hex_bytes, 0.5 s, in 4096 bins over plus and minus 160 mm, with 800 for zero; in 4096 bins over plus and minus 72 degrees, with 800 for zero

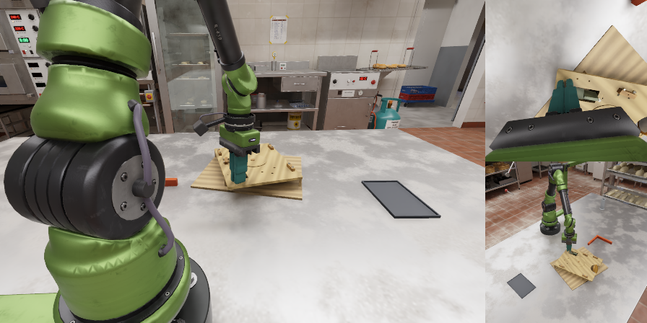R -14 266 478, -3 100 -2, -58 0 81, 5. Camera 314, -1 43 90, 100 1 0

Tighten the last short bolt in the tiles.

7F08227FF7EB8078F6FEE
